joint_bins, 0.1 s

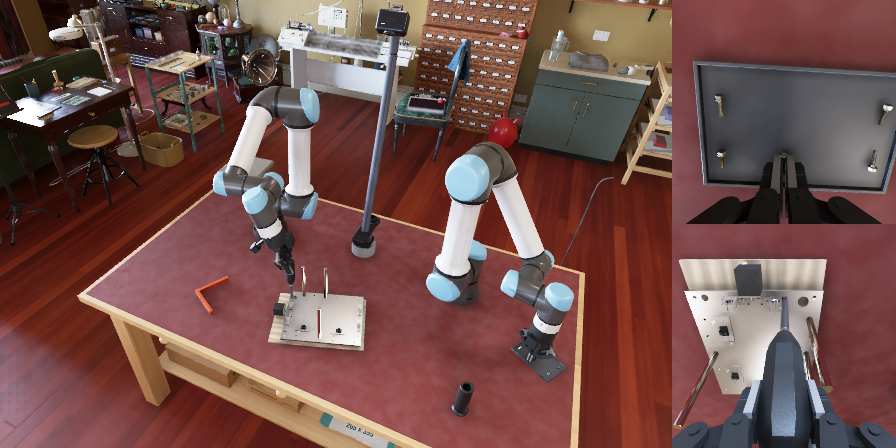R joints 14 -5 116 109 70 -96, 415 -112 214, -11 32 -94, -94 -34 0, 32. L joints -75 0 145 143 90 -106, 271 704 28, 0 0 -100, 51 86 0, 1. Camera 1371 488 1252, -72 -33 -61, -42 91 2

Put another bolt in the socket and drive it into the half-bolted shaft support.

128 128 128 128 128 128 66 128 127 127 126 128 128 0
